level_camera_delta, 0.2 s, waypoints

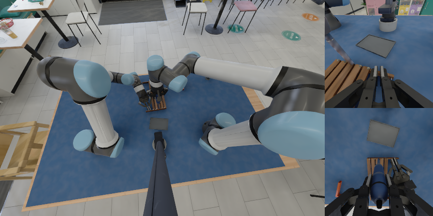R -31 622 384, 0 100 0, -98 0 -18, 30. L -113 801 386, 43 52 -74, -89 8 -45, 5. Camera 842, 0 90 43, 100 0 0

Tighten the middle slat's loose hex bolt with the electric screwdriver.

R500505499500500500470 L500505500502500500502
